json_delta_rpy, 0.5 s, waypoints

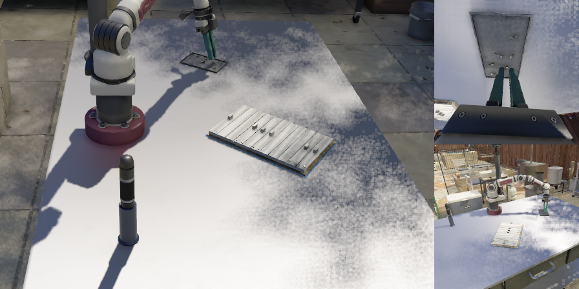R 332 439 34, 24 -17 -96, 58 81 0, 11. Camera 69 -1439 925, 13 82 -56, 99 -12 7

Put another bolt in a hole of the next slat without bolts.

{"arm": {"position": {"x": 1.1, "y": -0.3, "z": -17.7}, "rotation": {"roll": 0.1, "pitch": 0.0, "yaw": -0.9}}}
